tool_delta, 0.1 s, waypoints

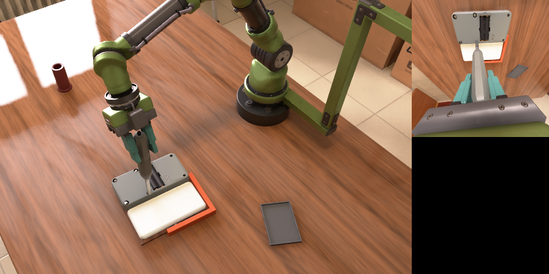R -136 703 564, 22 93 -28, 78 0 63, 34. Camera 912, 0 76 65, 100 0 0

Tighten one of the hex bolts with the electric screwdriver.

R503500499500501500490
